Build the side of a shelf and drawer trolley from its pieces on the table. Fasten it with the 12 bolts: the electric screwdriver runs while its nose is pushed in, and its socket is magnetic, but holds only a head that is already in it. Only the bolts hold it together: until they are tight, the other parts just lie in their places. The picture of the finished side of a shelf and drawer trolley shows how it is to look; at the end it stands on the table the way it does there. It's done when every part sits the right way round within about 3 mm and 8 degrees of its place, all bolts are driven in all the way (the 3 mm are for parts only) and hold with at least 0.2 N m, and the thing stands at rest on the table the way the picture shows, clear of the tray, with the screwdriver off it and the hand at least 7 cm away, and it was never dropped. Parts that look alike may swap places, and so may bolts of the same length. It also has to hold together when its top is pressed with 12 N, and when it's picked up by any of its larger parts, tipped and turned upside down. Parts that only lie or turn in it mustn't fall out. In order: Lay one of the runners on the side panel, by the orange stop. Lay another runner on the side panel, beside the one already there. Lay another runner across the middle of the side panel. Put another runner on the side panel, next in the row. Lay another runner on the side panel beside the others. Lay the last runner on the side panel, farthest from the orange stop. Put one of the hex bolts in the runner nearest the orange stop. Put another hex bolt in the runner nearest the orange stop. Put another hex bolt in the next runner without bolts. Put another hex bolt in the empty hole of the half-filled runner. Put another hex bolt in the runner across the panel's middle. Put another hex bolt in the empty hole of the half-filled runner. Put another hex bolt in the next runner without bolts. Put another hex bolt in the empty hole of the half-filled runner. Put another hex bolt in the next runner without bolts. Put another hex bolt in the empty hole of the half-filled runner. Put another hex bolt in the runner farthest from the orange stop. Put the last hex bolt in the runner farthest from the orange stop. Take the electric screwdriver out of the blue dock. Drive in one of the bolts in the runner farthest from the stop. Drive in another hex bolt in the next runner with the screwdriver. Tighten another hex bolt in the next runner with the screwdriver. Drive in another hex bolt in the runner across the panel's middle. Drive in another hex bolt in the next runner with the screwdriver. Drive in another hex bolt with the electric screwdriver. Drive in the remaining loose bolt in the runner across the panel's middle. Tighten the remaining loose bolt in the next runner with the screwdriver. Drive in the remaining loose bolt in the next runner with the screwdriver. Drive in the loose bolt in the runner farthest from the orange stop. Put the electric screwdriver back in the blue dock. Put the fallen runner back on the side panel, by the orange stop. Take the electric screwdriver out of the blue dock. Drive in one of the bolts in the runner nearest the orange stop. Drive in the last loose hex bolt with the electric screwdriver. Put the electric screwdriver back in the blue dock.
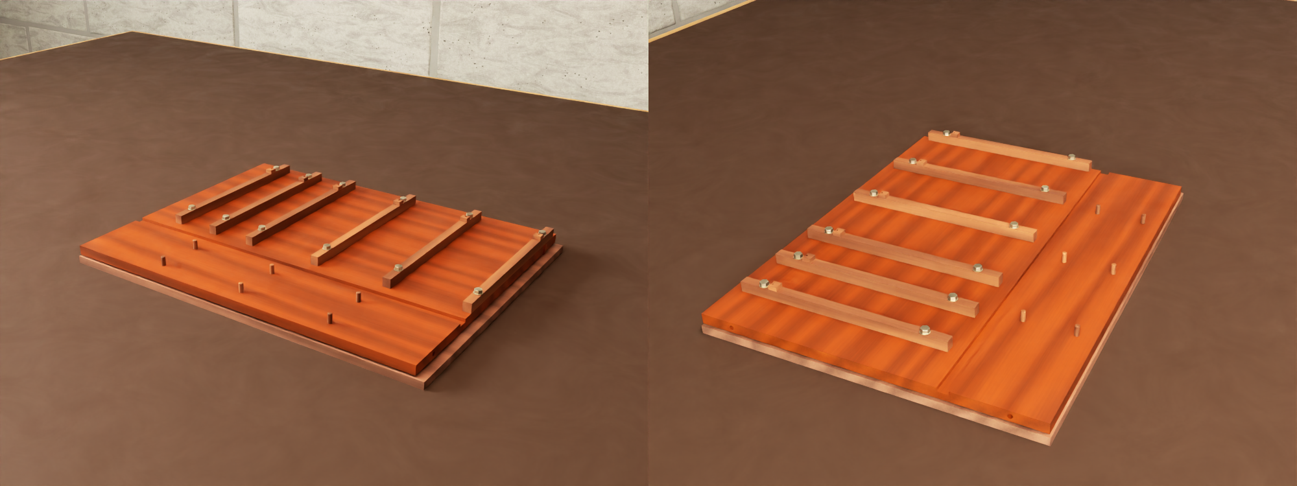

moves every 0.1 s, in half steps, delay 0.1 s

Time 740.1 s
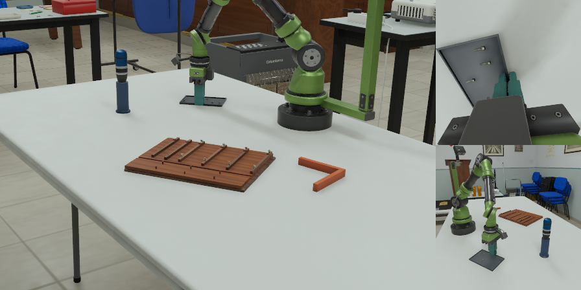C519 R488650774500600500478500402007e519538728

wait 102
R502502501
R502494501
R504480501
R502460499501492498500
R504446501500484494500
R505456504499476487500
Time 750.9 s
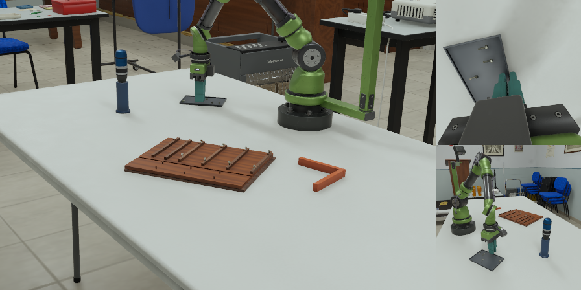C519 R489645774501600500481500402007e522536727

R509474507498470485505
R511490507498468483500
R511494507500468484503
R511496507502466484500
R511496507502466484500
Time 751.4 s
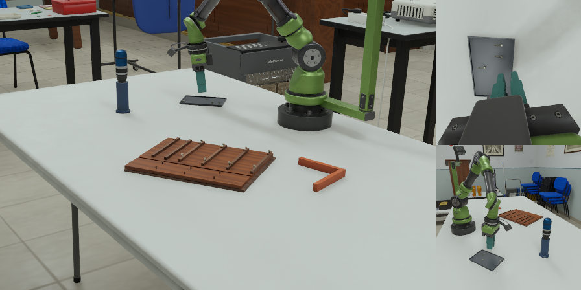C519 R491638776515599502511501401012e522535726

R508498508502468484500
R508500508504468485500
R508498508506466485500
R507496506506466485504
R507498506508468486500
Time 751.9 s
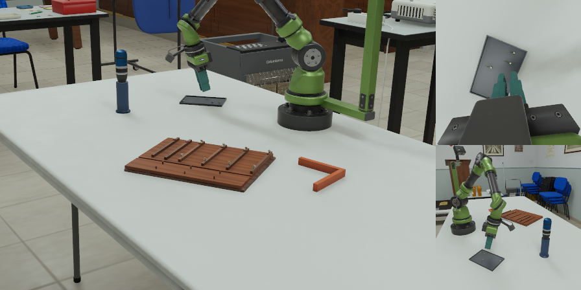C519 R493637778526596512539501408010e521537725

R507498506508468486505
R507498506510468486500
R507498504510468486500
R507498504510466486500
R509498505511466489500
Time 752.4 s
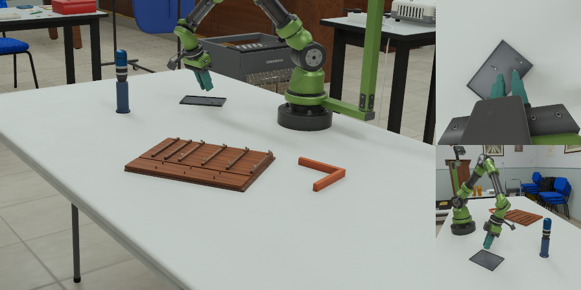C519 R495637780533589530567500426015e521537718

R507498504513468491500
R508498502513468491500
R508500502513468491500
R507500504515468492500
R506502502515468492500
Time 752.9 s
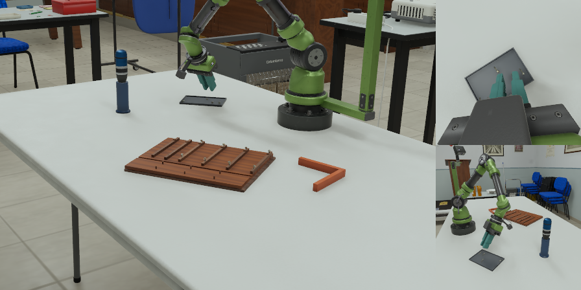C519 R497636781529583548586501448015e523537712

R506504500514468494500e508502469
R504508499514468495500
R504514501514470495500
R504524501511476497500
R504528501509484498500
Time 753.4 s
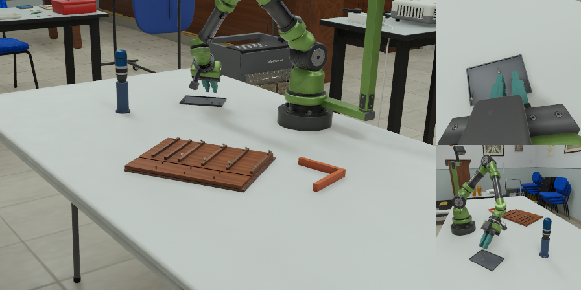C519 R498638781516573566597501476015e524539702

R502520499504492499500
hold
hold
hold
hold
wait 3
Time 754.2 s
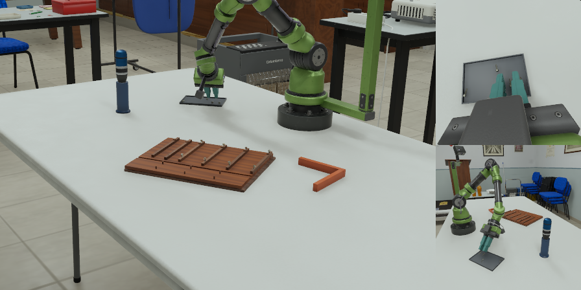C519 R499642781511571570599501484015e522543698

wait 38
R500502500500500500503
R498512499
R498520499500500500496
R498520499
R500516500
hold
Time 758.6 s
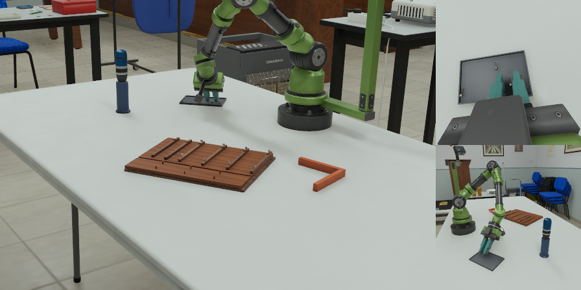C519 R499646781511571570599501484018e520546697

hold
hold
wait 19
R501502498
R502502499
R502502499
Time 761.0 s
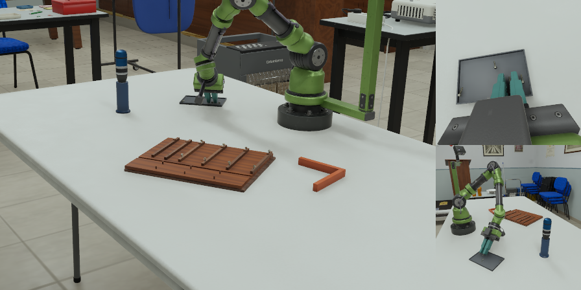C519 R499647781511571570599501484011e519547697

R502500499
hold
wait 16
R499500502
hold
hold
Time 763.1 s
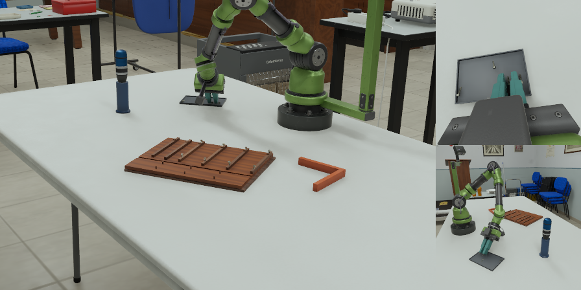C519 R499647781511571570599501484011e519547697

hold
hold
hold
hold
hold
hold
hold
hold
hold
hold
hold
hold
hold
hold
hold
hold
R500500500500500500488
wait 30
R498498499
R493472496498498499500
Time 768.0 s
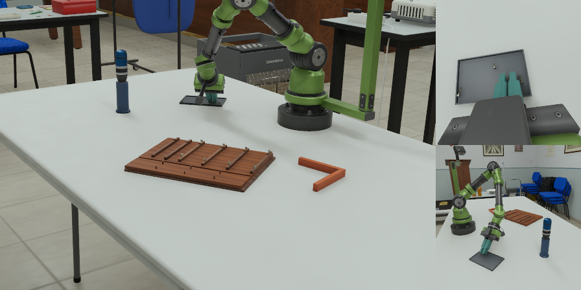C519 R499647781511571570599501484006e519547697

R484442491494494500500
R463440475485488502500
R441460457477482502500
R430478444471478500500
R428490439471476500500
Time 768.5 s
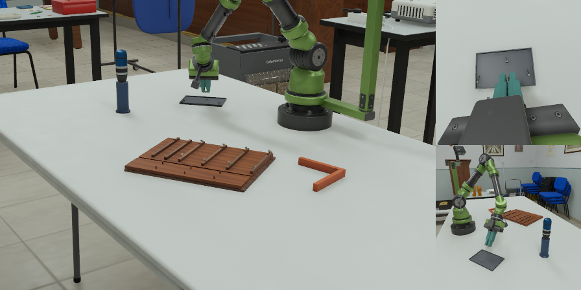C519 R491636775505578562600500492006e530534704

R431496433471476500500
R435498426469476498500
R439498419469476498500
R443500414470476496500
R446500410471476494500
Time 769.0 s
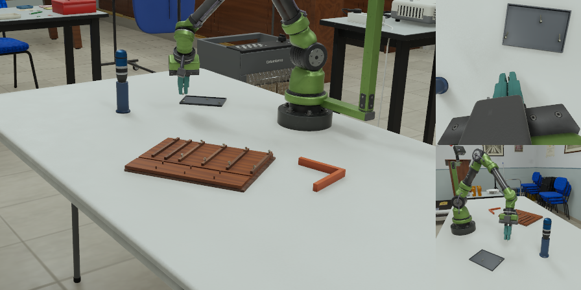C519 R473634756494592538599500515006e532530714

R451500408471476492500
R456498405471476492500
R459498400471476492500
R465500395472476490500
R471502395474478489500
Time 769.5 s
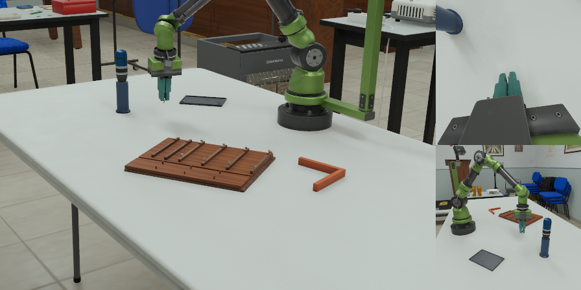C519 R460634730496599511593500537006e527533717

R475502394475478487500
R480504393475476485500
R486504392475478485500
R493502390477478485500
R498500387477478485500
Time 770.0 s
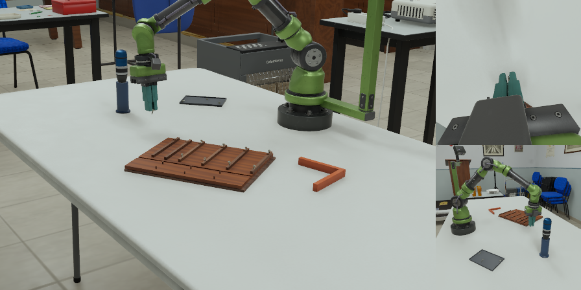C519 R454634700509599487583499556006e517541715

R505500385480480484500e465546484
R510500387480480482500
R516498390480480482500
R521498392482480483500
R525500393484480483500
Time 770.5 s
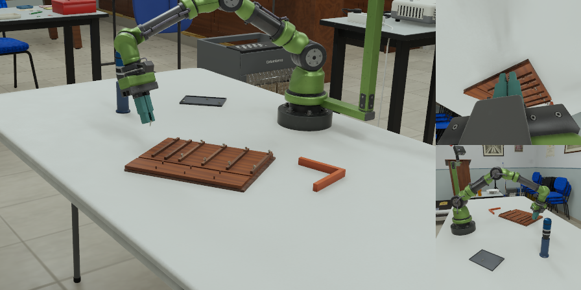C519 R455634669529592472569500572006e508554709

R530502398484480481500
R534506406484482481500
R531516426488486484500
R523526448492490490500
R513520475
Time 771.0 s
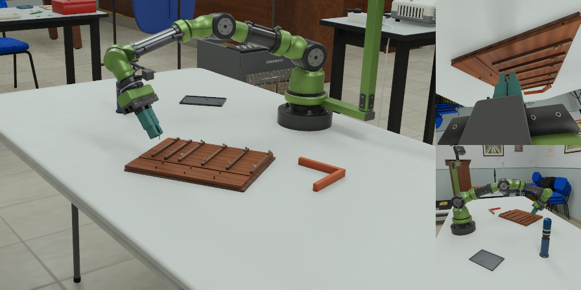C519 R464636642550580468555500584006e503576696

R505508491
hold
hold
hold
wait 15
R505506497
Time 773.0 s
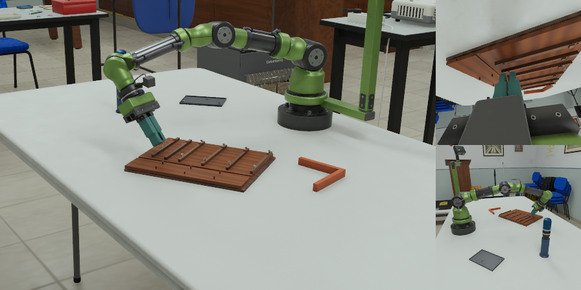C519 R465638640551580467554500584006e503577696

R515516492
R518520488
R515518490499500502500
R510512494
hold
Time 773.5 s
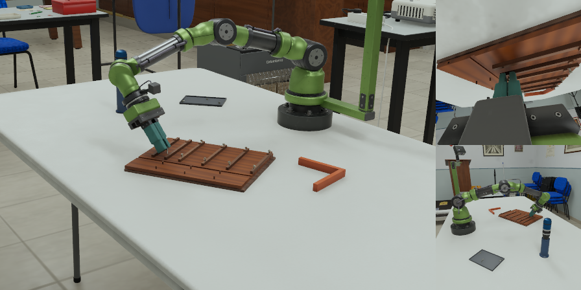C519 R469642638550580467554500584006e504574695

hold
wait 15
R500502500
R502508501
hold
hold
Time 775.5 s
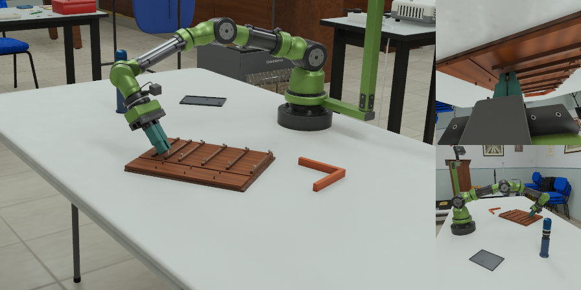C519 R469643638550580467554500584006e504574695

hold
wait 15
R500502500
R500504500
hold
R500502500
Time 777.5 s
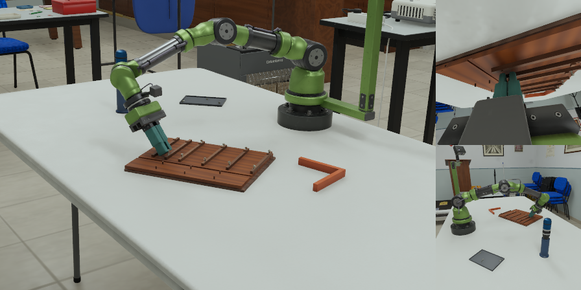C519 R469644638550580467554500584006e504574695

hold
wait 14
R500500500501500502500
R500500500503500505500
R502500501504500507500
R502502501505500505500
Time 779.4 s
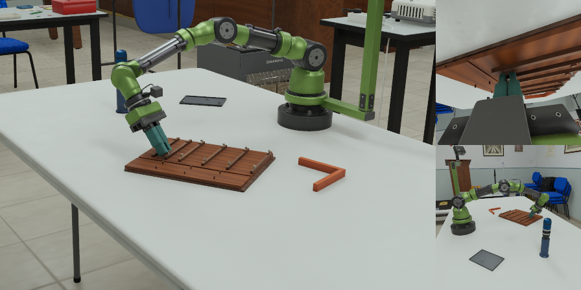C519 R469644638548582468554500584006e505572695

R500502500503500503500
R498500499501500502515
R500500500499500502506
hold
hold
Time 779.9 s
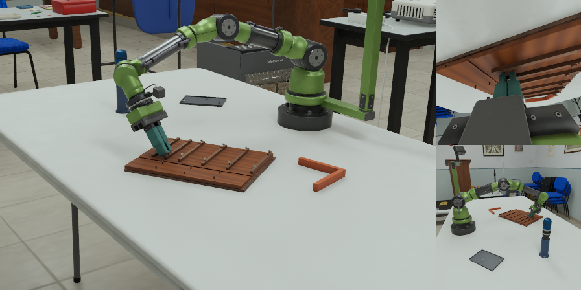C519 R469645638546584470554501584006e505571695

hold
hold
hold
hold
hold
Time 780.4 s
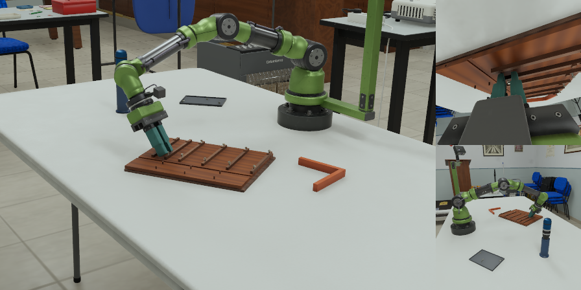C519 R469644638546584470554501584012e505571695

hold
hold
hold
hold
hold
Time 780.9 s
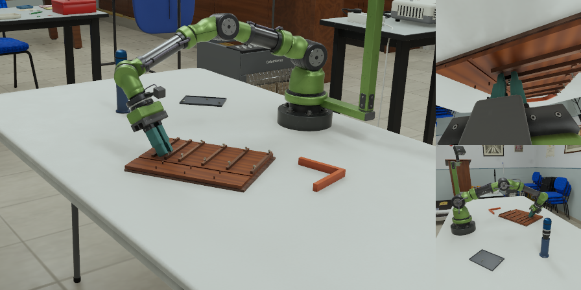C519 R469645638546584470554501584012e505571695

hold
hold
hold
hold
hold
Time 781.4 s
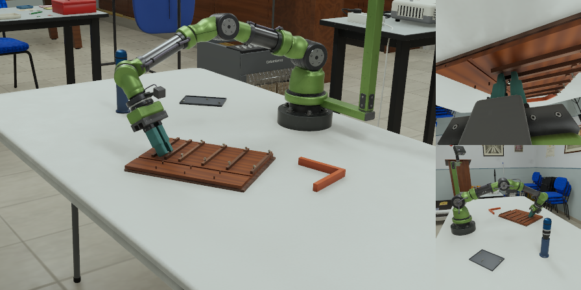C519 R469645638546584470554501584012e505571695

hold
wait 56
R500496500
R500486500
R500476500
R500472500
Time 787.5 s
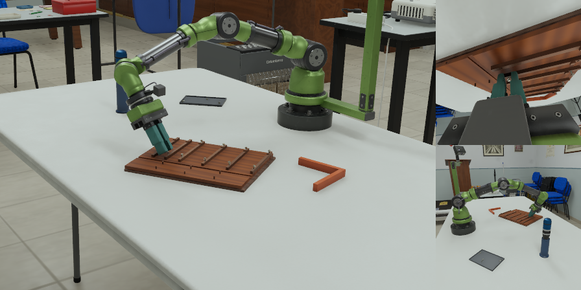C519 R469642638546584470554501584012e506569695

R496470505502502501500
R487472525505504505500
R474478549506508510500
R461488572509512513500
R455498587512514516500
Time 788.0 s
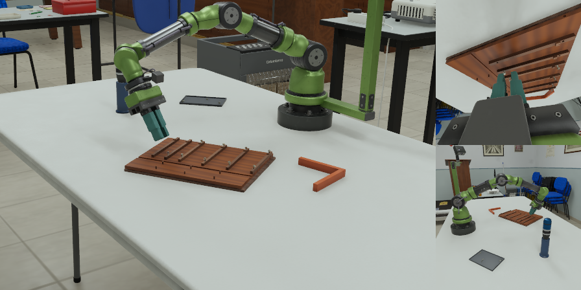C519 R464636648539588471559501581012e507561700

R457500596514516516500
R463498598514516516504
R470496600514516516500
R476496601514516516500
R478498604517516515500
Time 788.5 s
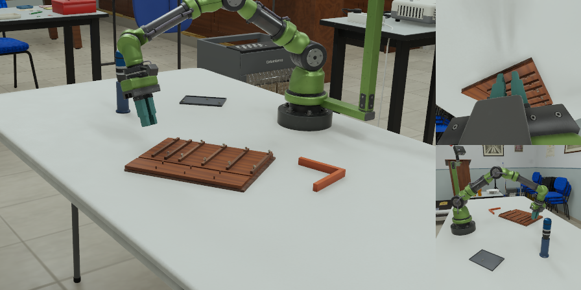C519 R455635675520596478571501571016e512549709

R480498602517516515500
R485500602519516515500
R490500603519518514500
R493500610519518514500
R496500613519516514503
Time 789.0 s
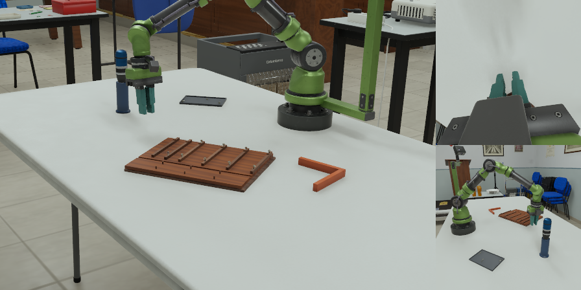C519 R451635700506599491580501560016e516543714

R504502607519516514500
R512502601522518512500
R516502602522518512497
R521500603522518512497
R530500604524518511500e522480510
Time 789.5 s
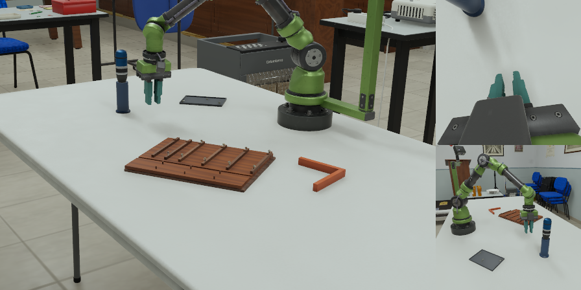C519 R454635732492599512590501544015e523535718

R537500599525518509500
R544500597525520509500
R547500594525520509500
R549500594525520509500
R552500591525520507500
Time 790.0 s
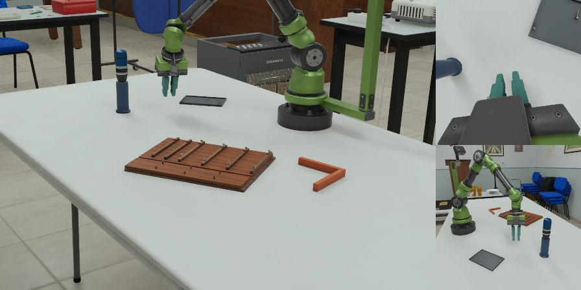C519 R466635759488593536596502527016e528532717

R557500586528520506500
R564502584528520504500
R570504584528520504500
R575506581528520504500
R574508572528520504500
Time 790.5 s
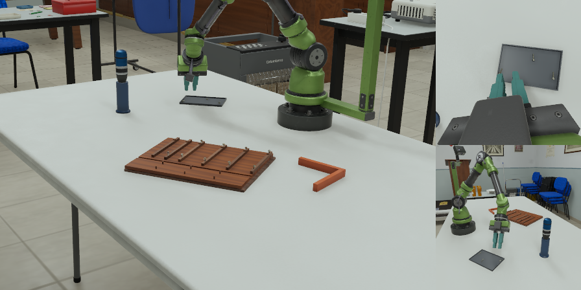C519 R484636783494580560600501509016e526535709

R565514557525518501500
R546526537516512500500
R526530520510508501500
R512518508504504499500
R502506501
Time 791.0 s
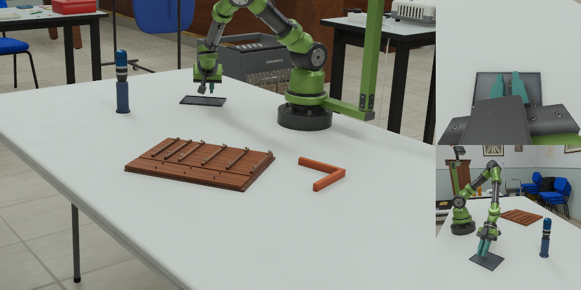C519 R495641792500571571600502499016e518546700

R500502500
hold
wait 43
R500504500500500500497
R498516499501502498500
R496524501501502498506
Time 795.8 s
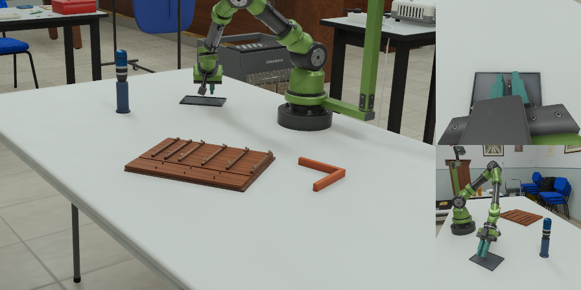C519 R495642792500571571600501499016e517547700

R498522499
R500514500500502500500
hold
hold
hold
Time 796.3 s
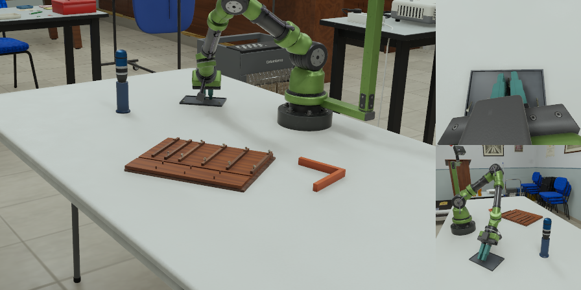C519 R494646792502571571600500497012e514551700

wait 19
R499500498
R497502497
R497502497
hold
hold
hold
hold
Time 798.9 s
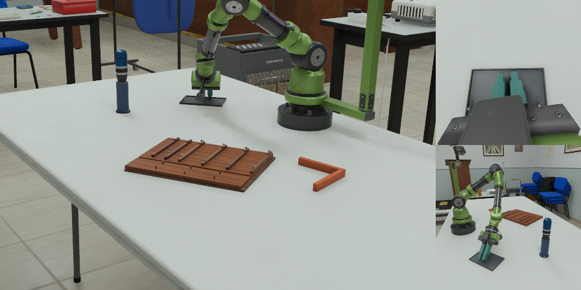C519 R494647792502571571600500497012e514551699

hold
hold
hold
hold
hold
hold
hold
hold
hold
hold
hold
hold
hold
hold
R502502501
hold
hold
hold
hold
hold
hold
hold
hold
hold
hold
hold
hold
hold
hold
hold
hold
hold
R500500500500500500488
hold
hold
hold
R500500500
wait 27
R497480495498498499500
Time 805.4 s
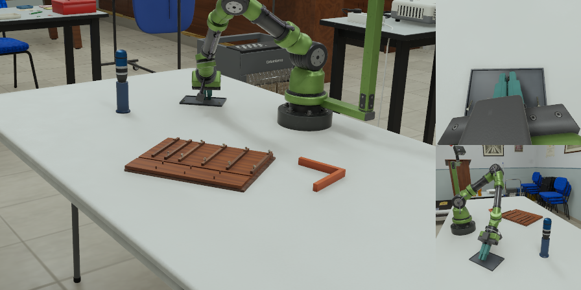C519 R494647791502570571600500497006e514551699

R492448485494496500500
R477440471488490499500
R461454454480482499500
R450472441474478497500
R449484430472478496500
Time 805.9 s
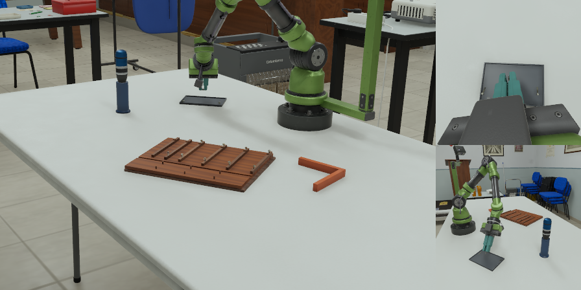C519 R489636785497577564600500505006e526537705

R450492426472476496500
R452496425472476496500
R455498423472478494500
R457500422473478493500
R462500421474476491500
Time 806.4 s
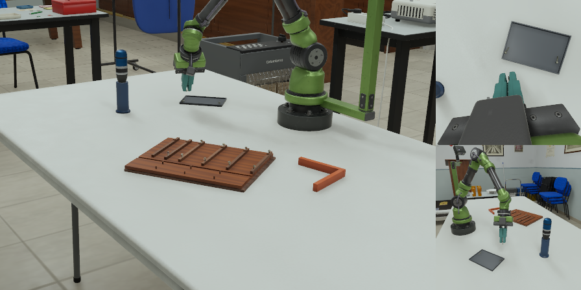C519 R476634765489591540596500527006e534529717

R466498420472476490500
R471500417472476488500
R478502413475476487500
R483504412477478487500
R487504413477478487500
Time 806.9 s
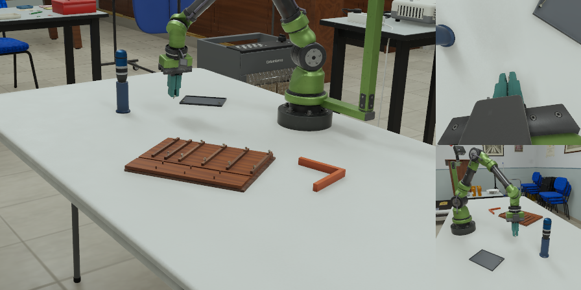C519 R466634740494599512587500550006e531530721

R488502414475478485500
R490500410476476483500
R494500409478476482500
R498500410480478482500
R502500409480478482500e469524498
